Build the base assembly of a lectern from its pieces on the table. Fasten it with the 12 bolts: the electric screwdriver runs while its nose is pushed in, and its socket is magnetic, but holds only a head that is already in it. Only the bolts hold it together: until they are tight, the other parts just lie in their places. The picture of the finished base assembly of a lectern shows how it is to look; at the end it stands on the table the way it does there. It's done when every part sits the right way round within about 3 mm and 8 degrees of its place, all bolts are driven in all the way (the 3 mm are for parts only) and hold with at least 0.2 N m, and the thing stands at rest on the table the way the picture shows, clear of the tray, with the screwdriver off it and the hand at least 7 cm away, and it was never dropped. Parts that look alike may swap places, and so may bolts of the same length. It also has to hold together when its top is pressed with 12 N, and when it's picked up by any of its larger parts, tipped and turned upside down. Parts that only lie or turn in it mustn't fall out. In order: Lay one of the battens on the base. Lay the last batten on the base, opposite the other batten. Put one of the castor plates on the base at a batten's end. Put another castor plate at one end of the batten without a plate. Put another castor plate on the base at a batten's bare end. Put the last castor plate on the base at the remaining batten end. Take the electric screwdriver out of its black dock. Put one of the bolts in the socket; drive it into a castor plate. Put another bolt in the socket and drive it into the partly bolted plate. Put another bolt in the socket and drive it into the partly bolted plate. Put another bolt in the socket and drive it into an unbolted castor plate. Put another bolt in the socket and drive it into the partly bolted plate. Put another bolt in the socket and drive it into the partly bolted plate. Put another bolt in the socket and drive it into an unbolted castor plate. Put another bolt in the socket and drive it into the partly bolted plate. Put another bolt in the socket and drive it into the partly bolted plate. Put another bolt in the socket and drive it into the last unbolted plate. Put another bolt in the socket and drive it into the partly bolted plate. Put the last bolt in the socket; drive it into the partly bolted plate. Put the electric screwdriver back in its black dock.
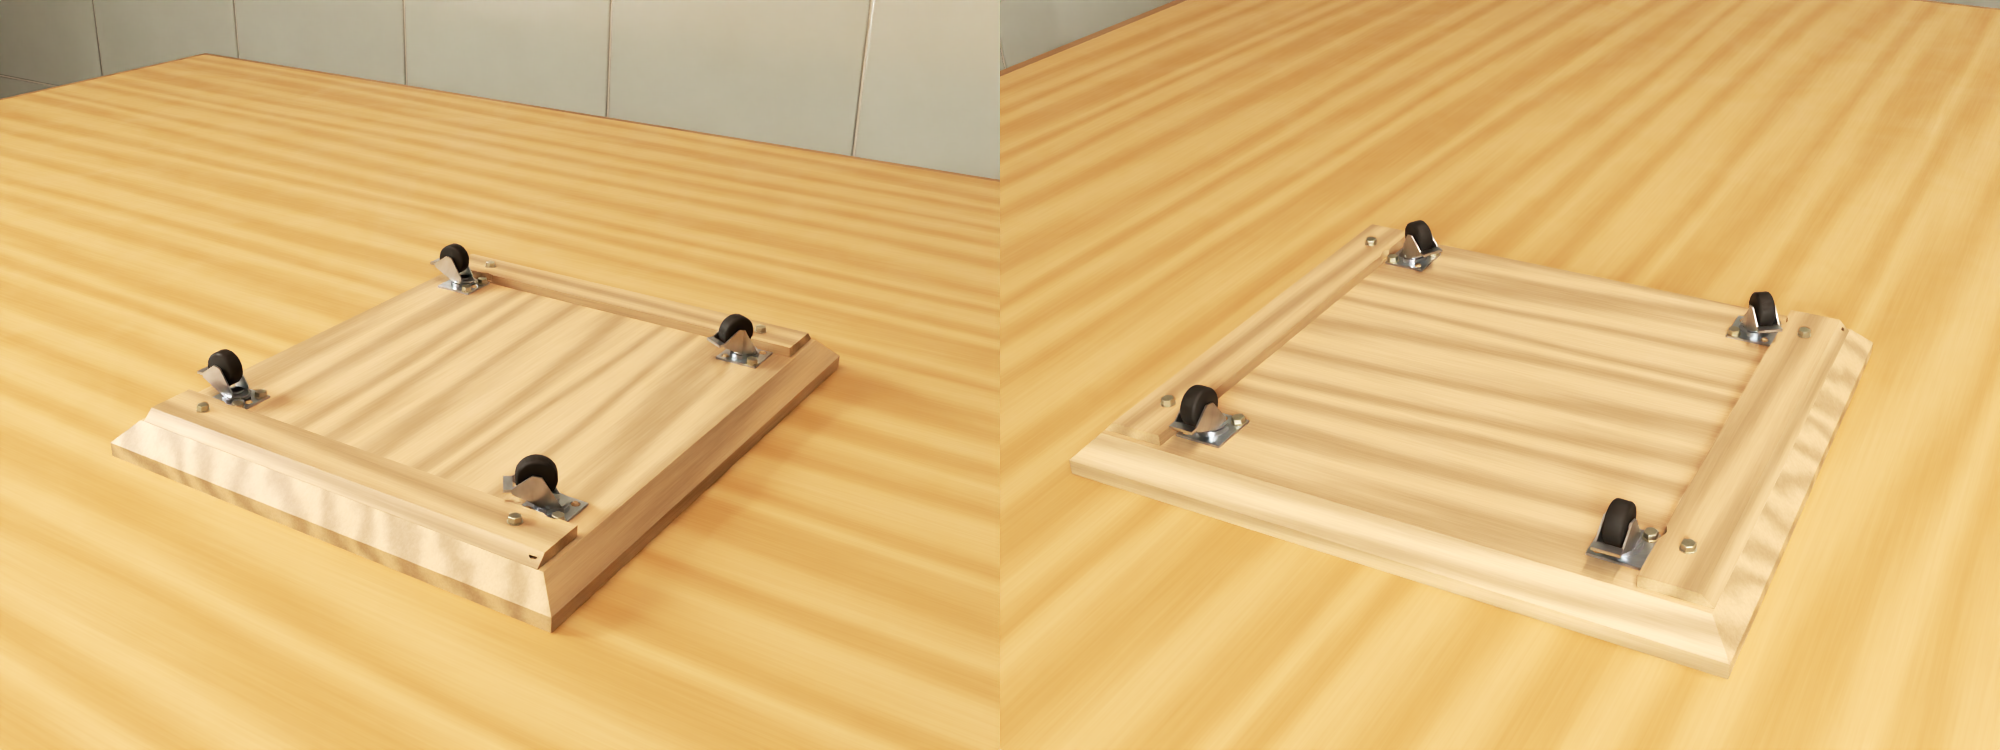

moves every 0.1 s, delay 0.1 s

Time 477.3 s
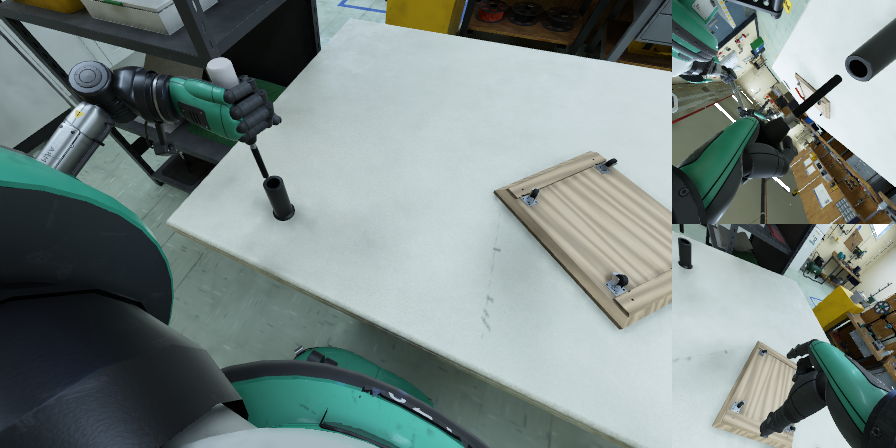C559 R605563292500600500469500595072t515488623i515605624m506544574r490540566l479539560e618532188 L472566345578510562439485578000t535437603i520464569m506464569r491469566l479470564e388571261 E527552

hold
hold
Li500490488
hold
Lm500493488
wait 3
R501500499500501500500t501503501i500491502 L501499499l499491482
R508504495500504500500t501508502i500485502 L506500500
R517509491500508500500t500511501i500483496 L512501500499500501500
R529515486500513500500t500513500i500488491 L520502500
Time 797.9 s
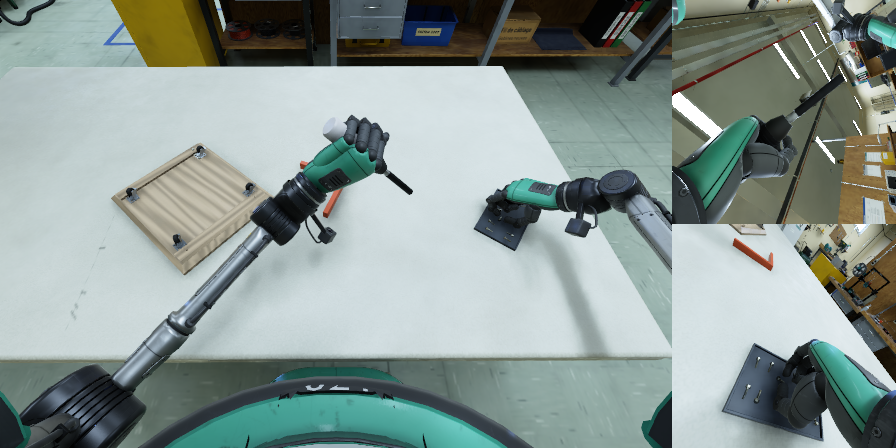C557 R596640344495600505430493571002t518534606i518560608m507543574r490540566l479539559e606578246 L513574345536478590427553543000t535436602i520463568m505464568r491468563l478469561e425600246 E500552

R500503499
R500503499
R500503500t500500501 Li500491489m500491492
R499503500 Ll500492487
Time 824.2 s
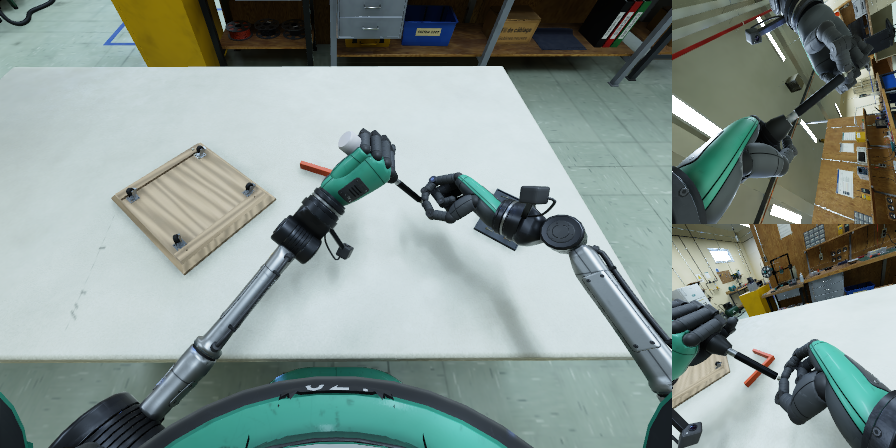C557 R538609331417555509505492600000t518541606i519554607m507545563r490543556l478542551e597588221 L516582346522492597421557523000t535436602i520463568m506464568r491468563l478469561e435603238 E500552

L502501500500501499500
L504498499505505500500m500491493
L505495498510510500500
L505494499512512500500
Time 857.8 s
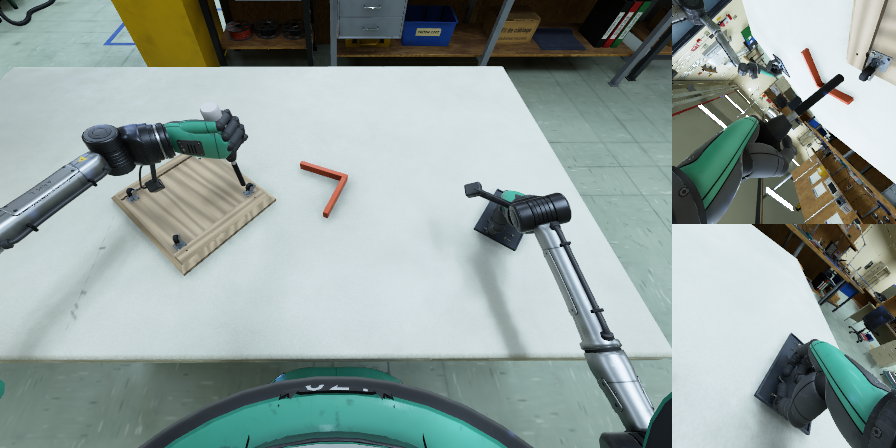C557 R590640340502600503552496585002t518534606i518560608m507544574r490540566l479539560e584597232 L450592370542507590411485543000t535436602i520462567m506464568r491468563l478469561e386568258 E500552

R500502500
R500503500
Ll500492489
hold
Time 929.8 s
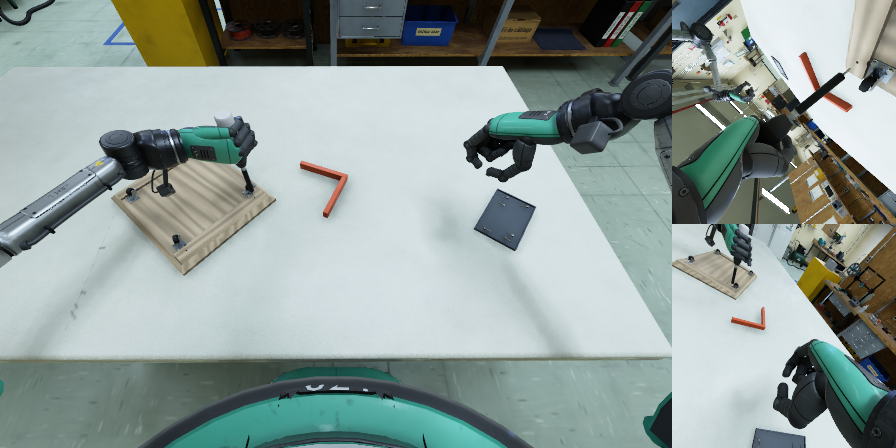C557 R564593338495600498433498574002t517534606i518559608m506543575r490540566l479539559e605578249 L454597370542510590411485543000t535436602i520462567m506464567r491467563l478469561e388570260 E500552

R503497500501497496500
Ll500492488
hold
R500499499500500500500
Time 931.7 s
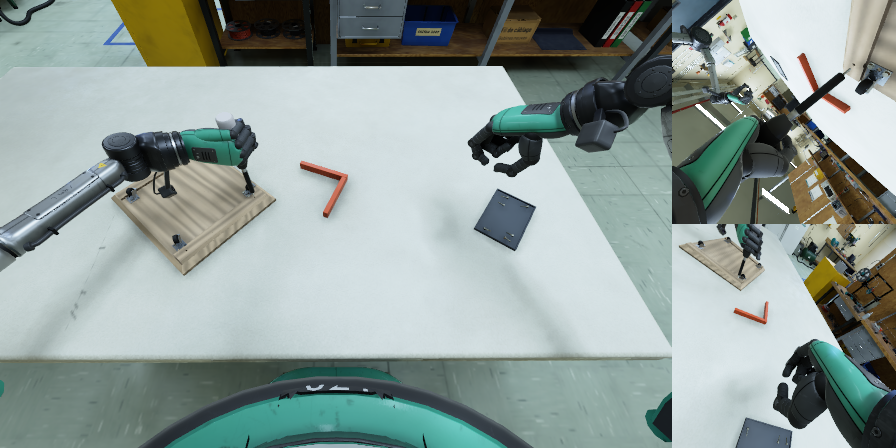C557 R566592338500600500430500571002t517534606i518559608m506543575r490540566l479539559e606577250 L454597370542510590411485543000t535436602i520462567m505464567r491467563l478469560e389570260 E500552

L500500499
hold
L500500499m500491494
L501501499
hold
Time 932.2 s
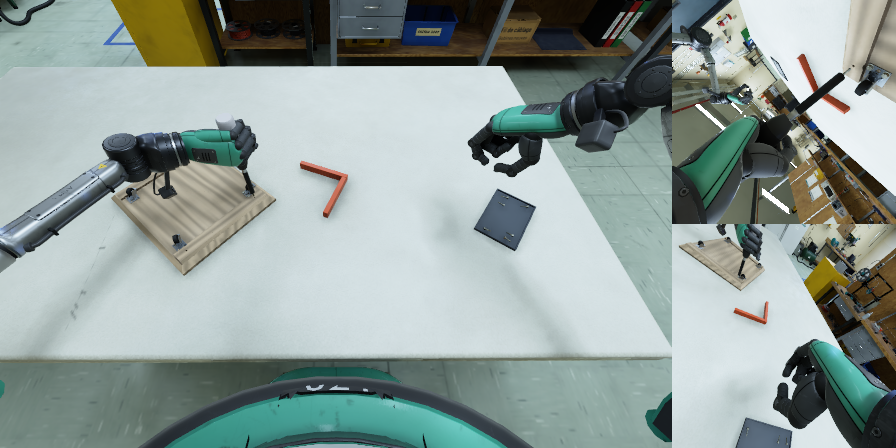C557 R566592338500600500430500571002t517534606i518559608m506543575r490540566l479539559e606577250 L454598370542510590411485543000t535436602i520462567m506464567r491467563l478469561e389570260 E500552

L500501499
Li500492489
L499500499
L500500499
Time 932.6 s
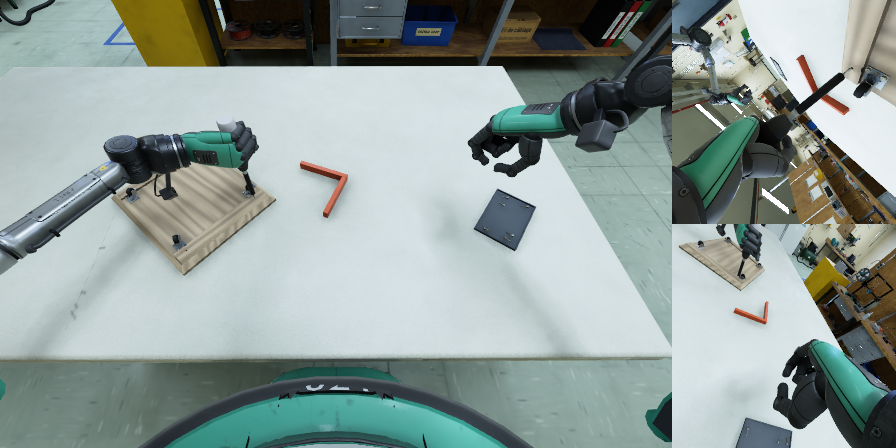C557 R566592338500600500430500571002t517534606i518559608m506543575r490540566l479539559e606577250 L454598370542510590411486543000t535436602i520462567m506464567r491467563l478469561e389571259 E500552

L501501500
Ll501492488
L501500501
L500501501
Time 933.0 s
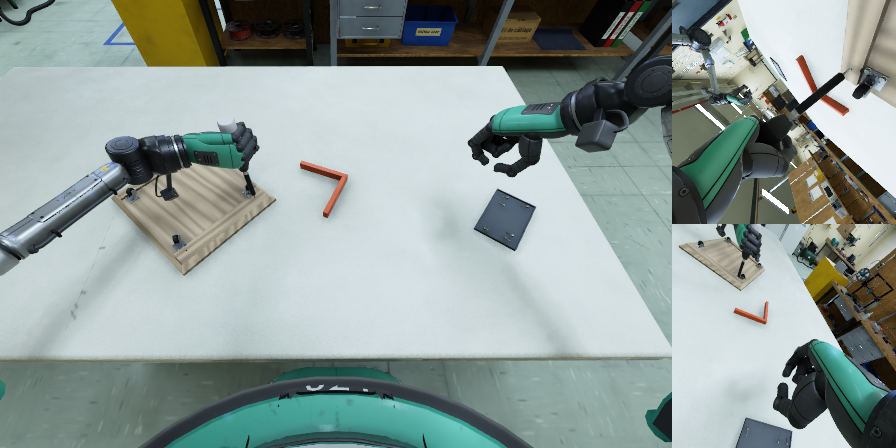C557 R566592338500600500430500571002t517534606i518559608m506543575r490540566l479539559e606577250 L455599370542510590411486543000t535436602i520462567m506464567r491467563l478469561e389571260 E500552

L499501500
L498501499
L498501499
L499501498
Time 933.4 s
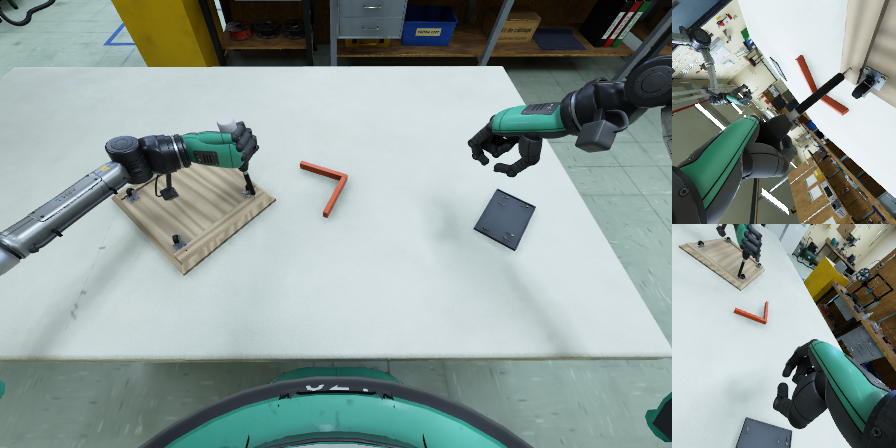C557 R566592338500600500430500571002t517534606i518559608m506543575r490540566l479539559e606577250 L454599370542510590411486543000t535436602i520462567m506464567r491467563l478469561e389571260 E500552

hold
L502499499
Ll500492488
L502500501m499492493
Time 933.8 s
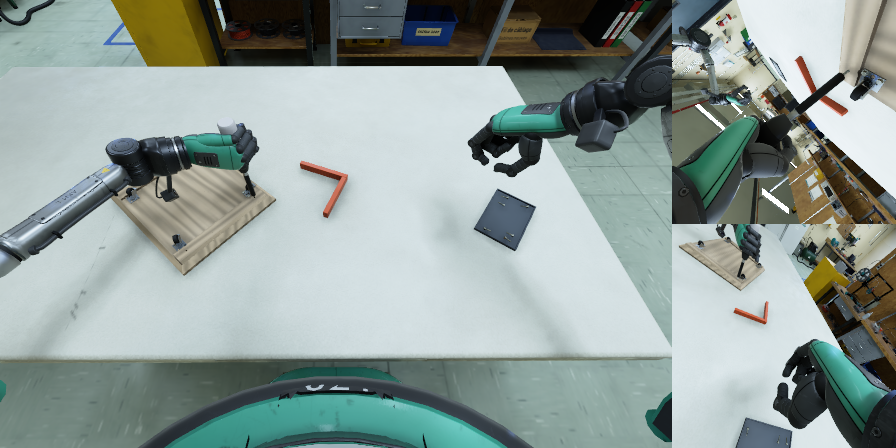C557 R566592338500600500430500571002t517534606i518559608m506543575r490540566l479539559e606577250 L454600370542510590411485543000t535436602i520462567m506464567r491467563l478469561e389571259 E500552

hold
L499500500
L498500500
L499501499
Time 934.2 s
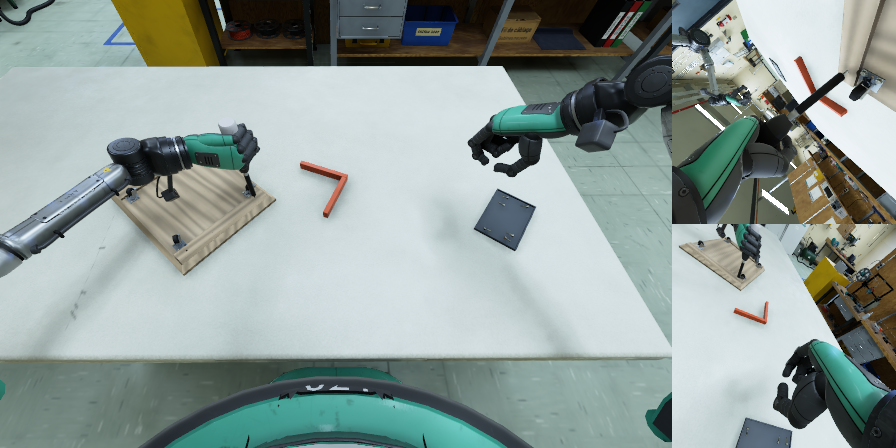C557 R566592338500600500430500571002t517534606i518559608m506543575r490540566l479539559e606577250 L454600370542510590411485543000t535436602i520462567m505464567r491467563l478469561e389571260 E500552

hold
L500500499m500491494
L500500500
hold
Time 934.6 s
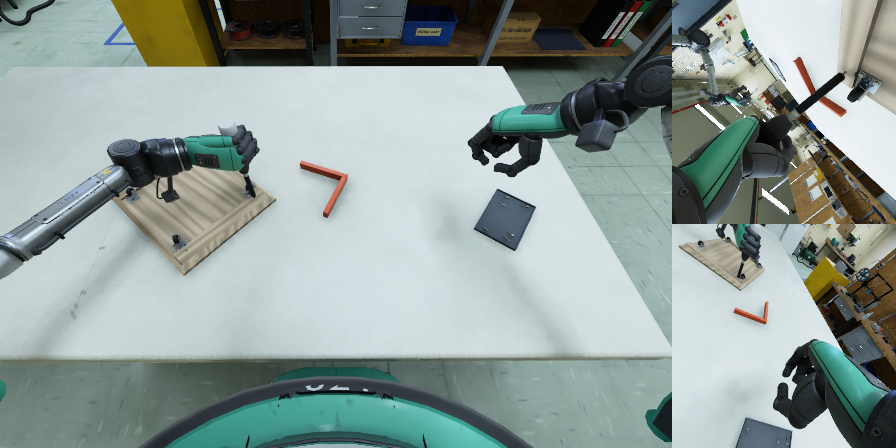C557 R566592338500600500430500571002t517534606i518559608m506543575r490540566l479539559e606577250 L454601370542510590411485543000t535436602i520462567m505464567r491467563l478469561e390572260 E500552

hold
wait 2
Le503504499
hold
hold
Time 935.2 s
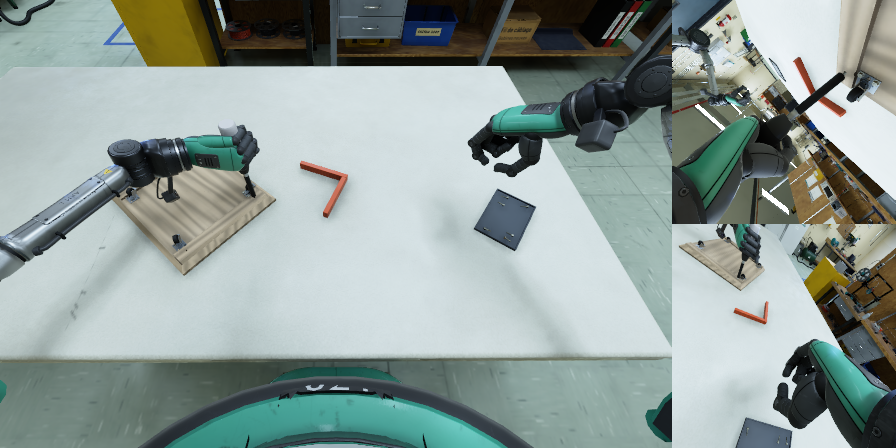C557 R566592338500600500430500571002t517534606i518559608m506543575r490540566l479539559e606577250 L454601370542510590411486543000t535436602i520462567m505464567r491467563l478469561e390573259 E500552

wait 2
L501500499
L501503500
L500505500
L500506499r500490493
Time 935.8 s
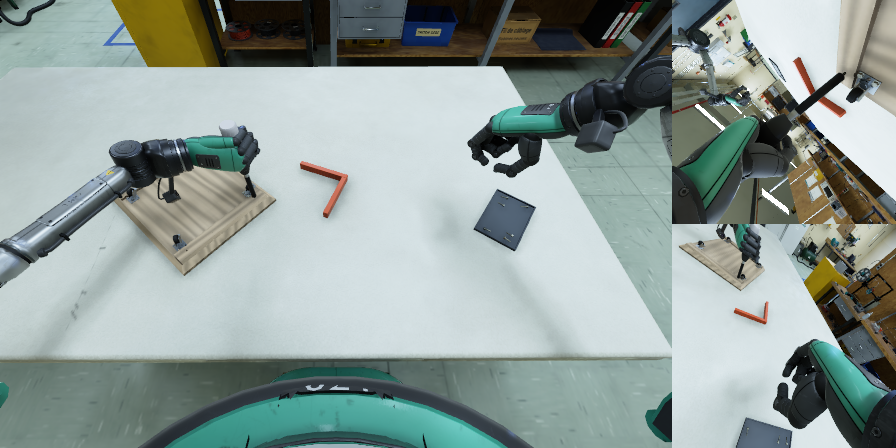C557 R566592338500600500430500571002t517534606i518559608m506543575r490540566l479539559e606577250 L454601370542510590411485543000t535436602i520462567m505464567r491467563l478469561e391573260 E500552

hold
L500505499
hold
Lr499491493
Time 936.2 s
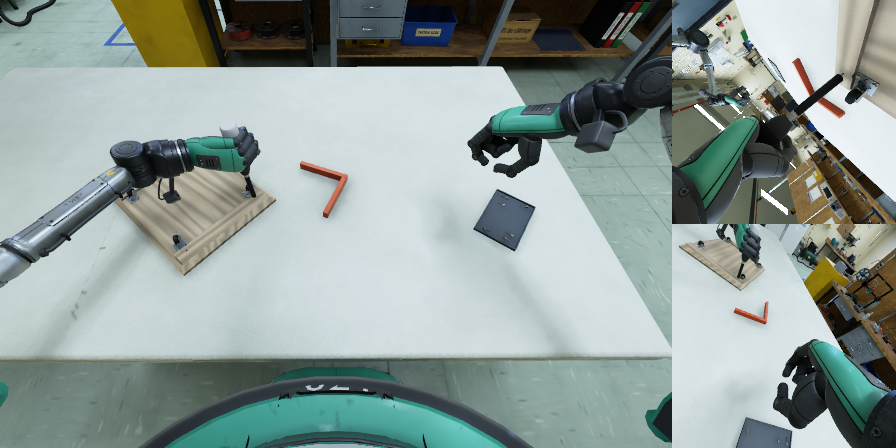C557 R566592338500600500430500571002t517534606i518559608m506543575r490540566l479539559e606577250 L454602370542511590411485543000t535436602i520462567m505464567r491467563l478469561e391573260 E500552

hold
L500505499
Lr498491493
L500505499
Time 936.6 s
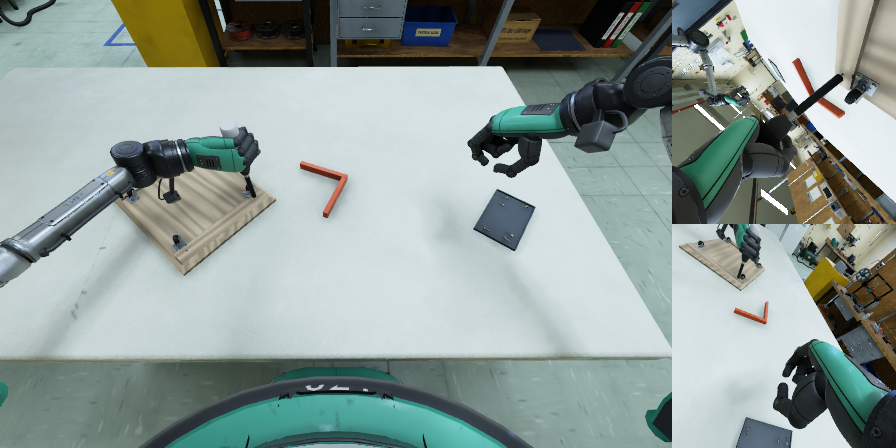C557 R566592338500600500430500571002t517534606i518559608m506543575r490540566l479539559e606577250 L454602370542511590411485543000t535436602i520462567m505464567r491467563l478469561e391573260 E500552

L500505499
hold
L500505499
Li501492488
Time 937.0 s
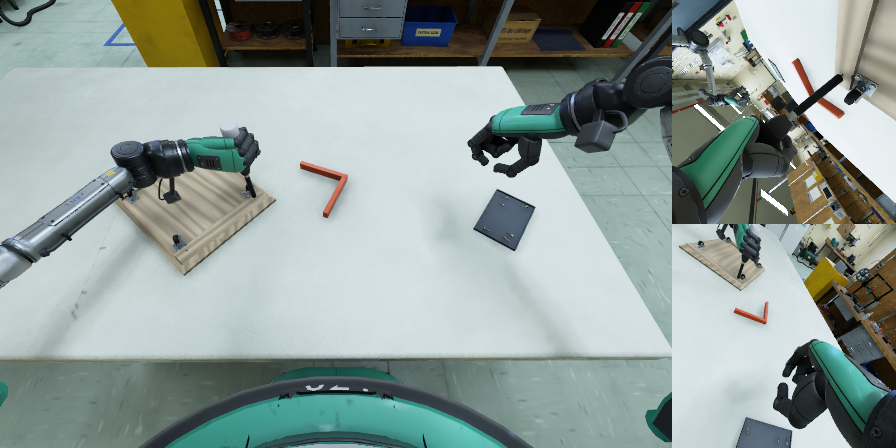C557 R566592338500600500430500571002t517534606i518559608m506543575r490540566l479539559e606577250 L454602370542511590411485543000t535436602i520462567m505464567r491467563l478469561e391573260 E500552

L500506499
hold
hold
hold
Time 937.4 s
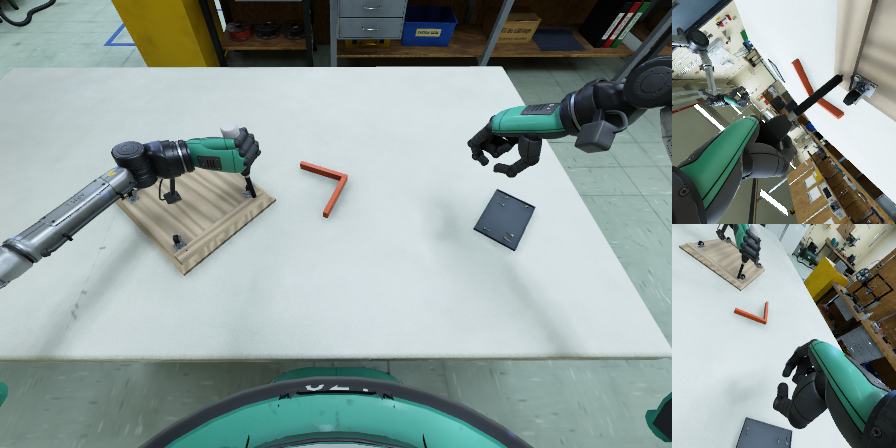C557 R566592338500600500430500571002t517534606i518559608m506543575r490540566l479539559e606577250 L454602371542511590411485543000t535436602i520462567m505464567r491467563l478469561e391574260 E500552

hold
hold
Li500492488l501492487
L500506499
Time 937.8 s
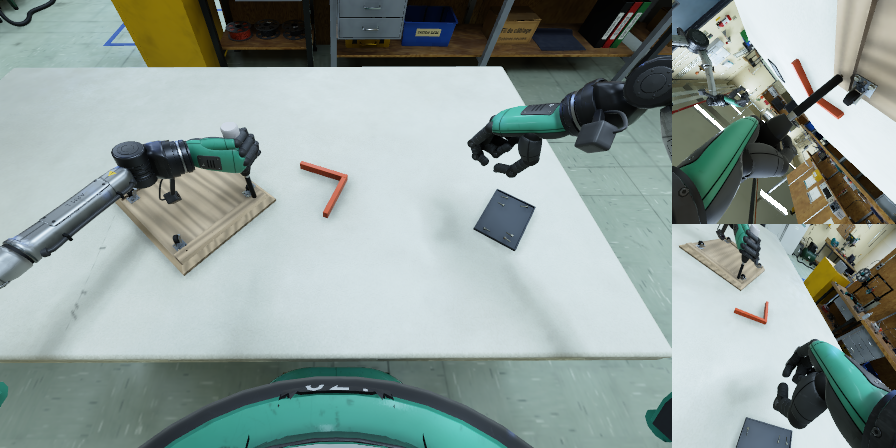C557 R566592338500600500430500571002t517534606i518559608m506543575r490540566l479539559e606577250 L454602371542511590411485543000t535436602i520462567m505464567r491467563l478469560e391573260 E500552

Lr499491493
hold
hold
Ll501492488
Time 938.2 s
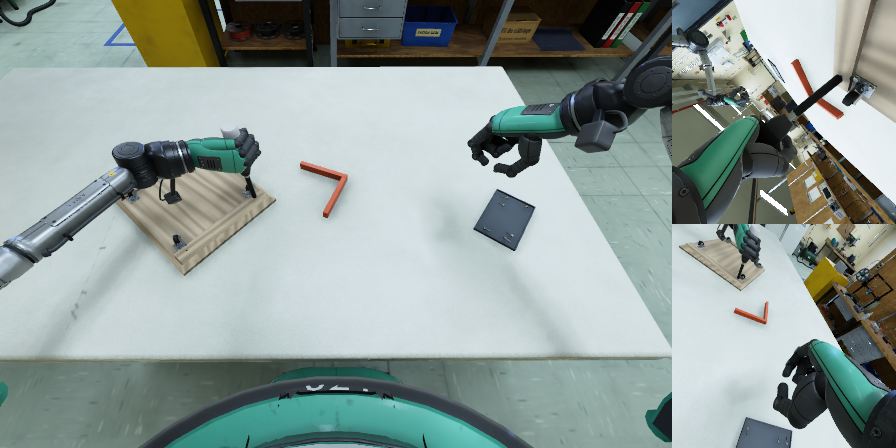C557 R566592338500600500430500571002t517534606i518559608m506543575r490540566l479539559e606577250 L454603371542511590411485543000t535436602i520462567m505464567r491467563l478469560e391574260 E500552

hold
hold
hold
L500506499
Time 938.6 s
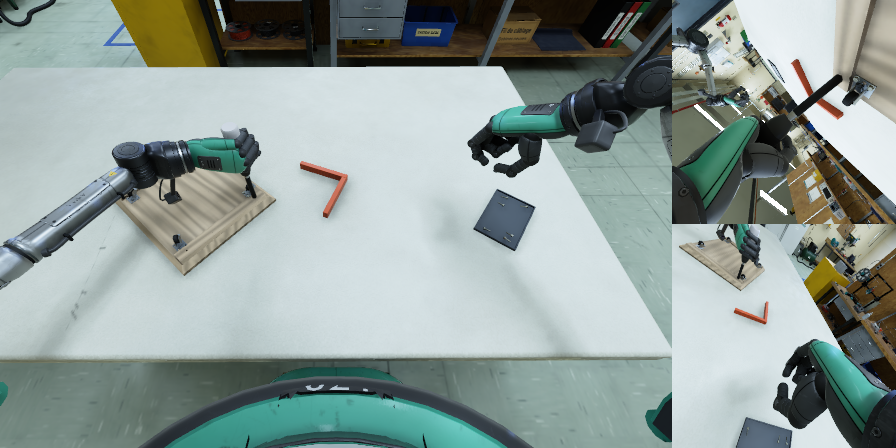C557 R566592338500600500430500571002t517534606i518559608m506543575r490540566l479539559e606577250 L454603371542511590411485543000t535436602i520462567m505464567r491467563l478469560e391574260 E500552

Li500492489
hold
hold
Lr500490493
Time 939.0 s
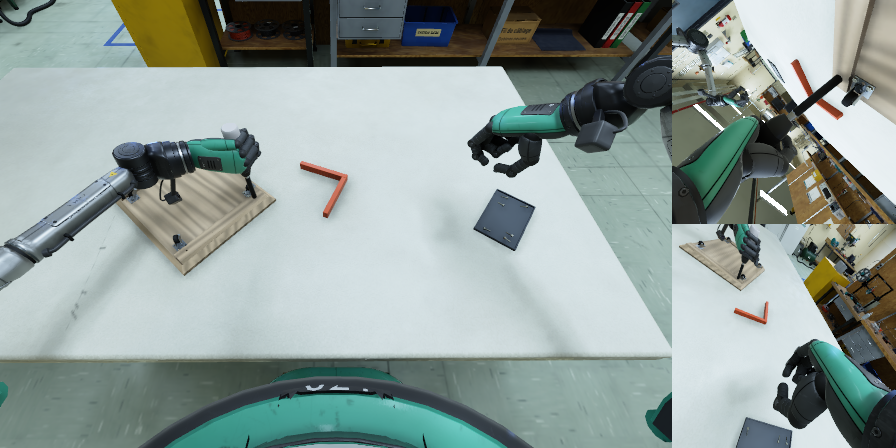C557 R566592338500600500430500571002t517534606i518559608m506543575r490540566l479539559e606577250 L454603371542511590411485543000t535436602i520462567m505464567r491467563l478469560e391574260 E500552

hold
hold
Ll500492488
Li501492489r499491493
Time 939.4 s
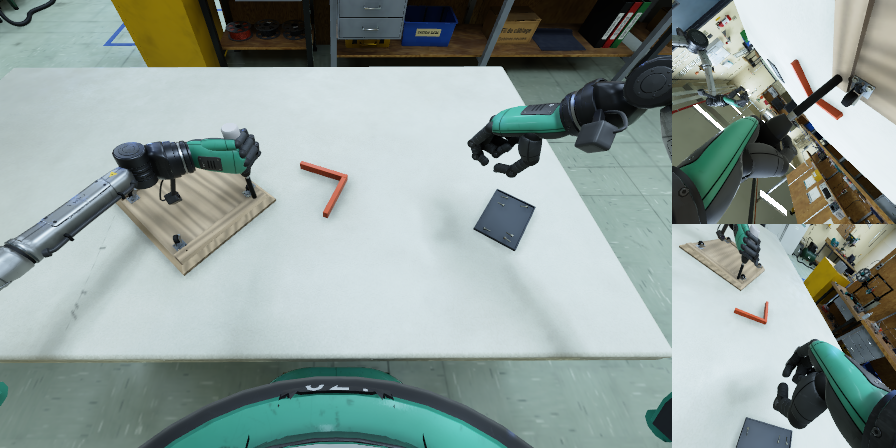C557 R566592338500600500430500571002t517534606i518559608m506543575r490540566l479539559e606577250 L454603371542511590411485543000t535436602i520462567m505464567r491467563l478469560e391574260 E500552

hold
L500505498
Lr498491493
L500505499m499492493
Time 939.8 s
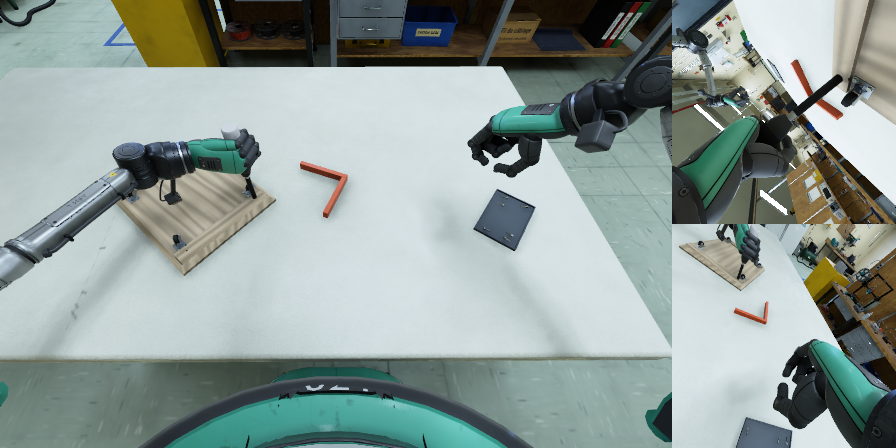C557 R566592338500600500430500571002t517534606i518559608m506543575r490540566l479539559e606577250 L454603370542511590411485543000t535436602i520462567m505464567r491467563l478469560e391574260 E500552

hold
L500505499
Lm500491494
Li500492489
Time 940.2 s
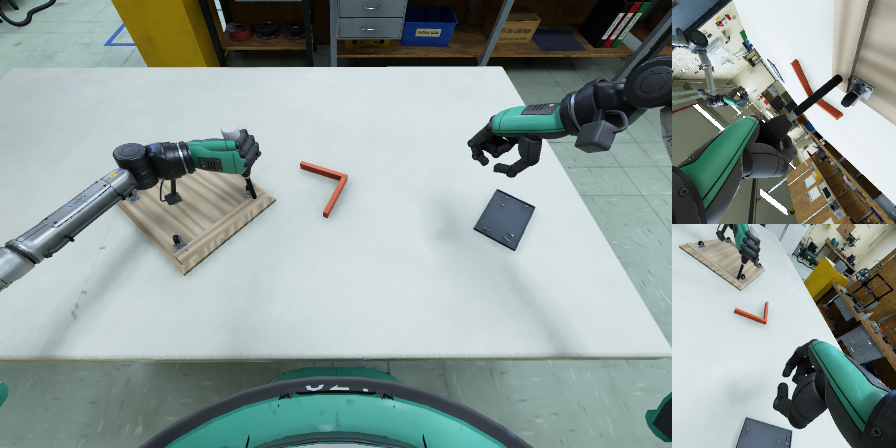C557 R566592338500600500430500571002t517534606i518559608m506543575r490540566l479539559e606577250 L454603371542511590411485543000t535436602i520462567m505464567r491468563l478469560e391574260 E500552

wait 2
Lr499490494
Ll501491489
L500506499
hold
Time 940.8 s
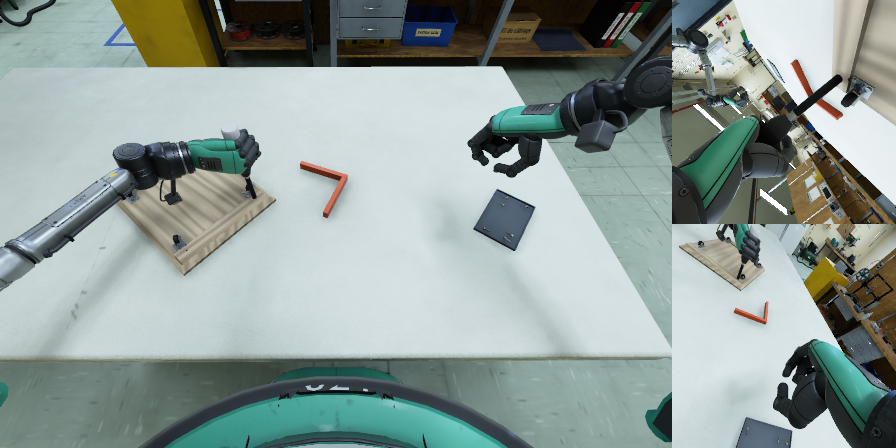C557 R566592338500600500430500571002t517534606i518559608m506543575r490540566l479539559e606577250 L454603371542511590411485543000t535436602i520462567m505464567r491467563l478469561e391574260 E500552

hold
hold
L500499499
L500490499
L500489499r499491493
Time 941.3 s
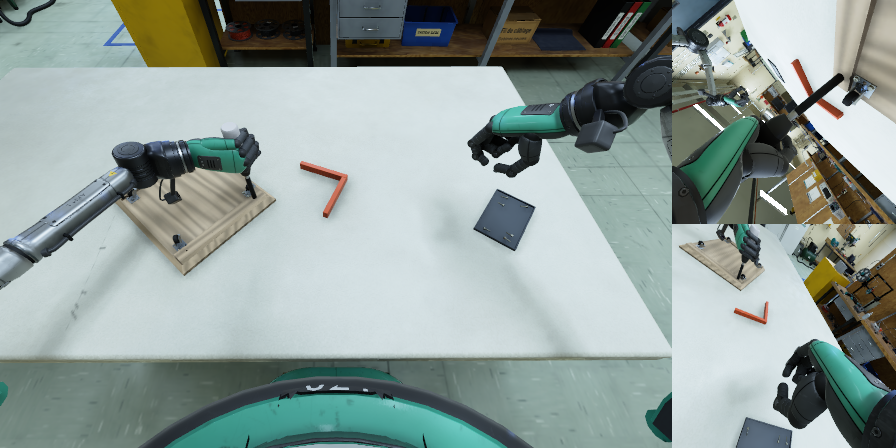C557 R566592338500600500430500571002t517534606i518559608m506543575r490540566l479539559e606577250 L454602370542511590411485543000t535436602i520462567m505464567r491467563l478469561e391573260 E500552

L500490500501500499500
Ll500492488
hold
hold
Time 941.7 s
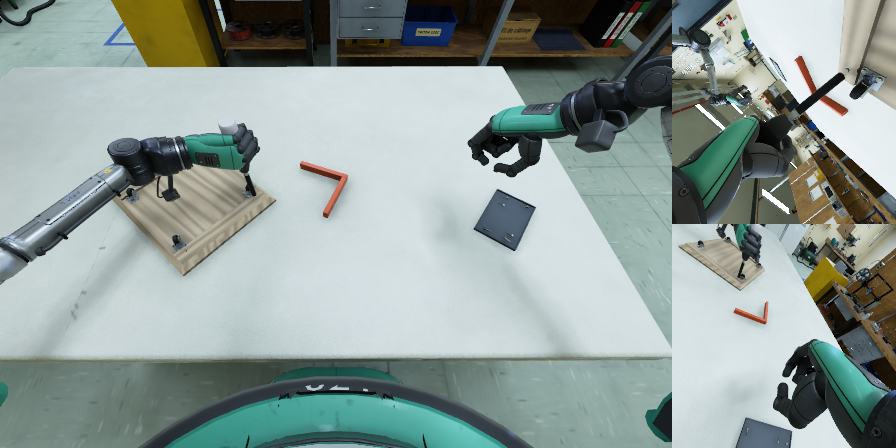C557 R566592338500600500430500571002t517534606i518559608m506543575r490540566l479539559e606577250 L455600370542510590411485543000t535436602i520462567m505464567r491467563l478469561e390573259 E500552

hold
hold
hold
hold
hold
hold
hold
hold
hold
hold
Lr499491492
hold
hold
hold
Lr499491493
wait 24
Li501493488m500491494r498491493
hold
hold
hold
hold
hold
hold
Lr499491493
hold
Ll500492487
Li500492488
hold
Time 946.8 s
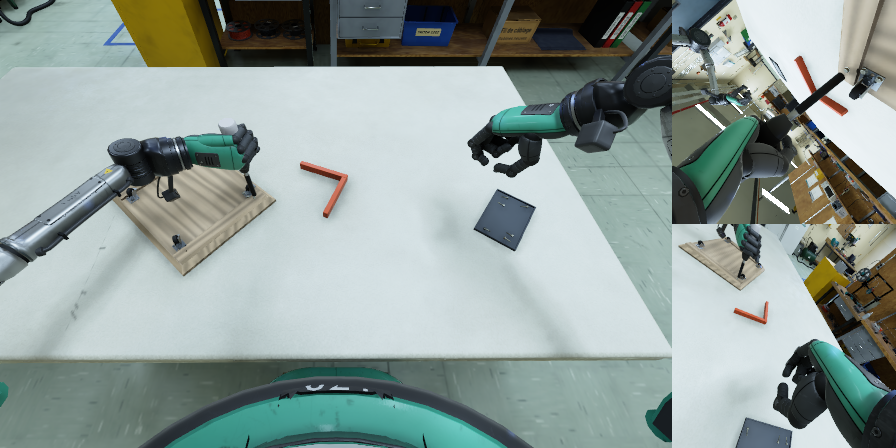C557 R566592338500600500430500571002t517534606i518559608m506543575r490540566l479539559e606577250 L455600370542510590411486543000t535436602i520462567m505464567r491467563l478469560e390573259 E500552

hold
Ll500492488
hold
hold
hold
hold
hold
Lr499490493
hold
hold
hold
hold
Ll501492488
hold
hold
hold
Lm499492493
hold
hold
hold
hold
hold
hold
Lm500491494
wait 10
R504504501500504500500 Lr499491493
R510510503501509500500
R516517506502515500500
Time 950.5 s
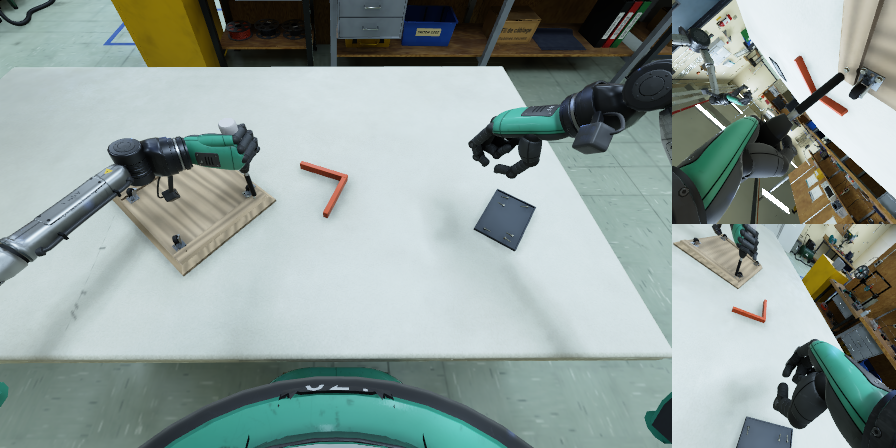C557 R568594339500600500435500576002t517534606i518559608m506543575r490540566l479539559e606578248 L455600370542510590411486543000t535436602i520462567m506464567r491467563l478469560e390573259 E500552

R521523507502521500500e496511484
R524527508501524500500
R525528509502524500500
R524528509502524500500 Ll500492489
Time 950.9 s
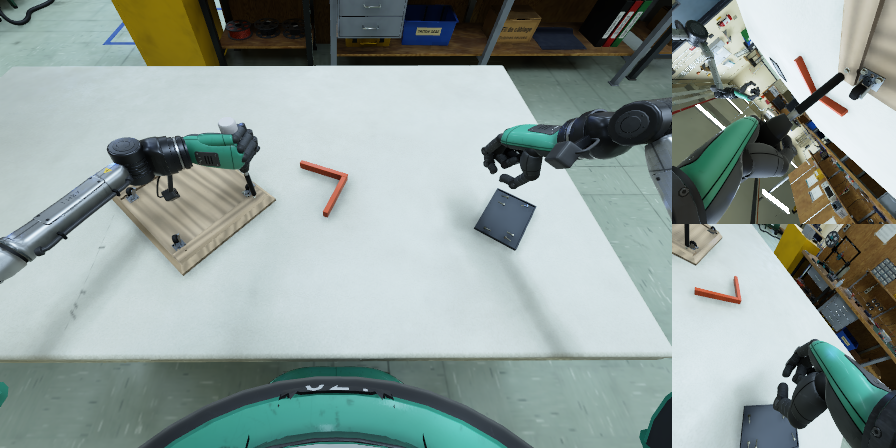C557 R577605343500600502463498593002t517534606i518559608m506543575r490540566l479539559e604582241 L455600370542510590411486543000t535436602i520462567m506464567r491467563l478469560e390573259 E500552

R525528509502525500500
R524528509502525499500
R524528509502524499500
R524527509502524500500
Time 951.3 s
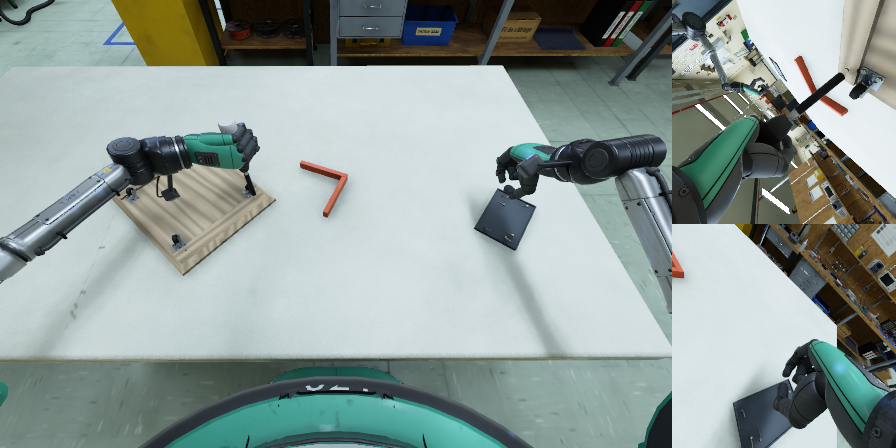C557 R588617347501600505498495600002t517534606i518559608m506543575r490540566l479539559e599587238 L454600370542510590411486543000t535436602i520462567m505464567r491467563l478469561e390573259 E500552

R524527509502525500500
R523528509501525499500
R522527509501524499500
R519522508502520499500
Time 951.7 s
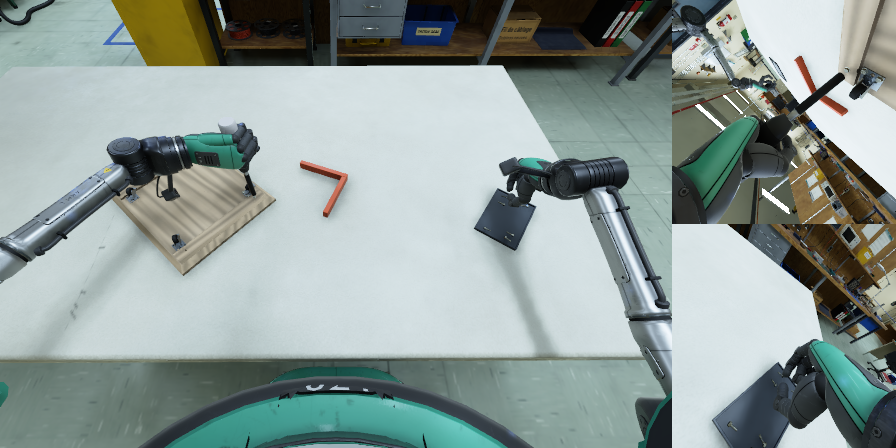C557 R598629351502600506534494594002t517534606i518559608m506543575r490540566l479539559e591592240 L455600370542510590411486543000t535436602i520462567m505464567r491467563l478469561e390573259 E500552

R515517507502515499500
R509509505501509499500
Ll501492488
hold
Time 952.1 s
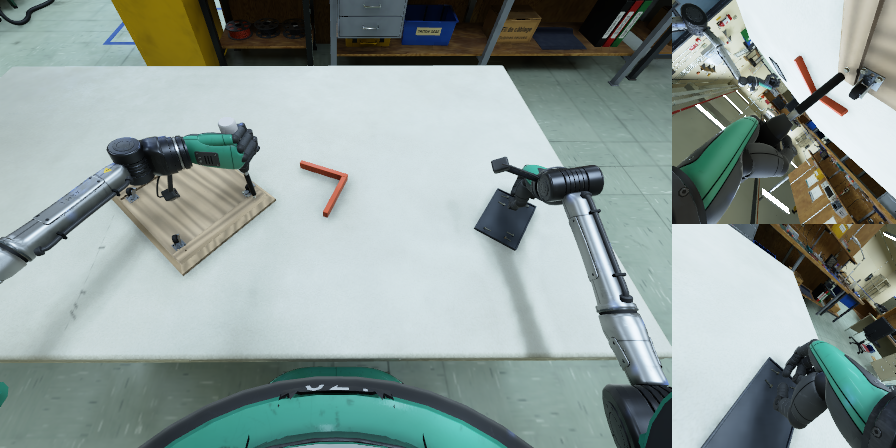C557 R602634353504600507547492588002t517534606i518559608m506543575r490540566l479539559e587594243 L455600370542510590411486543000t535436602i520462567m506464567r491467563l478469560e390573259 E500552

R500499499500500500500
Li500492489
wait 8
R500500500 Lm499491494
R499502500500502500500
R497504501500505500500
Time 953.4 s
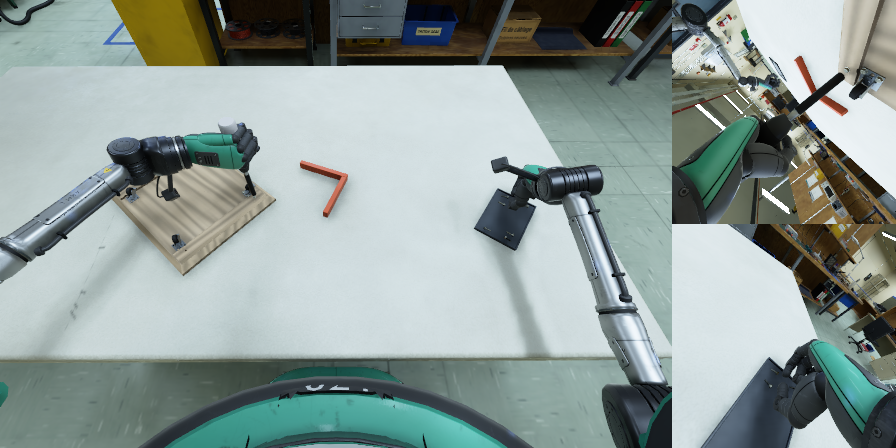C557 R602634353504600507548492587002t517534606i518559608m506543575r490540566l479539559e587594243 L455600370542510590411486543000t535436602i520462567m505464567r491467563l478469561e390573259 E500552

R494507502500507500500 Li500492488
R492509502500508500500 Lr498491493
R493509501500506500500
R496508500500504500500 Lm500491494
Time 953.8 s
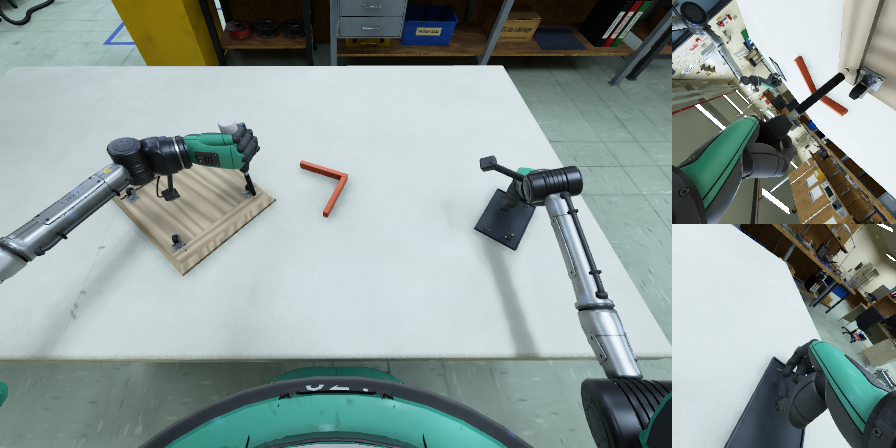C557 R600637353504600506557492582002t517534606i518559608m506543575r490540566l479539559e582596245 L455600370542510590411486543000t535436602i520462567m505464567r490467563l478469561e390573259 E500552

R499506500
R500504500
hold
hold
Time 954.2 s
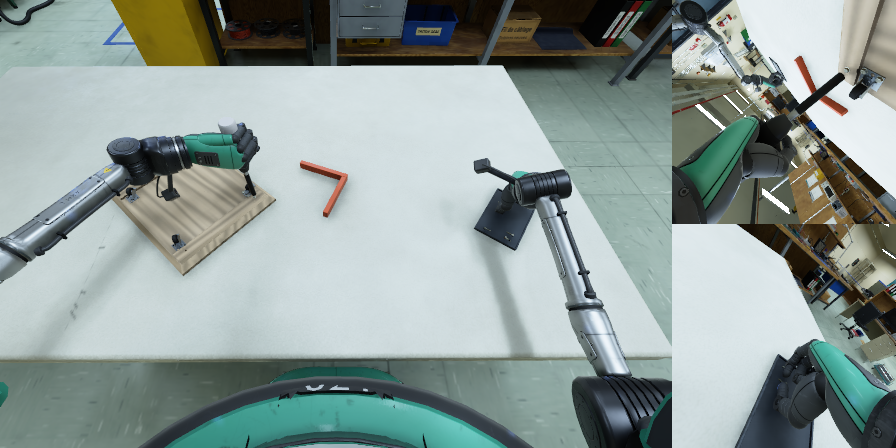C557 R599640354504600506558492581002t517534606i518559608m506543575r490540566l479539559e581596245 L454600370542510590411486543000t535436602i520462567m505464568r491467563l478469561e390573259 E500552

hold
Lr499490493
Ll500492489
hold
R500500500
R500502500
R500503500 Ll500492488
R500502499 Lr499491493
R500502499
